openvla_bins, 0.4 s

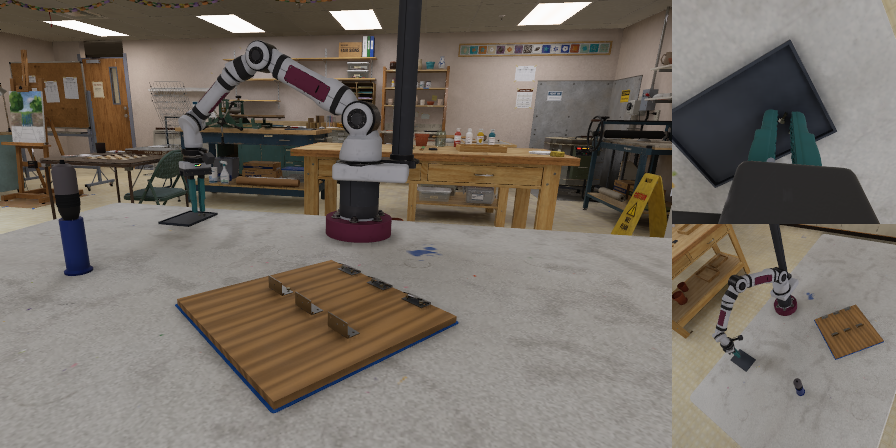R -407 -48 1207, -1 97 26, 76 -16 63, 11. Camera 295, 2 -97 -26

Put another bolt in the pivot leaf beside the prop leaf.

127 131 128 128 128 128 35
